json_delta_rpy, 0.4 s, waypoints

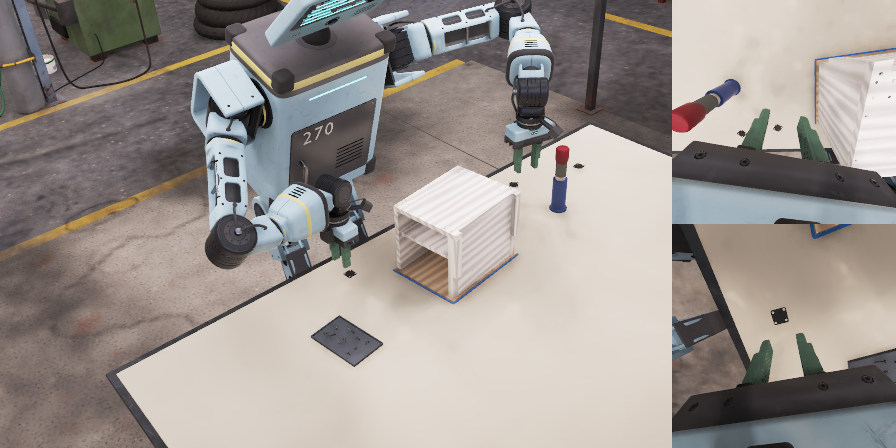R 236 -112 65, 0 0 -100, 100 3 0, 34. L 406 372 207, -3 -1 -100, -24 -97 2, 39. Base. Camera 1564 -951 1272, -69 44 -57, 59 80 -10

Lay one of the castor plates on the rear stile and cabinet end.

{"right": {"position": {"x": -0.1, "y": 0.1, "z": 0.2}}, "left": {"position": {"x": -104.6, "y": 92.8, "z": -72.6}, "rotation": {"roll": 0.1, "pitch": -0.3, "yaw": -18.9}, "grip": 0.32}, "base": {"forward": -0.1, "left": 0.1, "turn_left": 0.0}}
